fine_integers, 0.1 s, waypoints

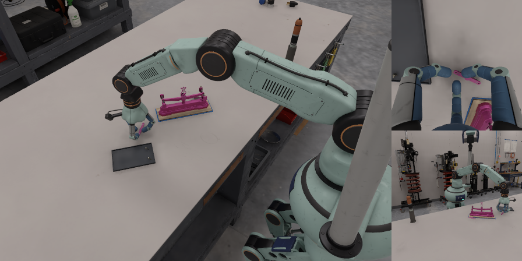R 624 154 12, 0 0 -100, 46 -89 0, 22, tips 0 -19 133, 16 9 132, -16 9 132. Base. Camera -17 634 836, 42 -55 -73, -80 -60 -1
62407,15368,1223,-30519,-7436,34,2187,0,-1949,13268,1594,936,13215,-1643,919,13242,0,0,0

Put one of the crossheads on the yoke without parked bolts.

62394,15401,201,-30502,-7445,-52,2216,0,-1915,13234,1619,948,13231,-1672,926,13257,1,34,0
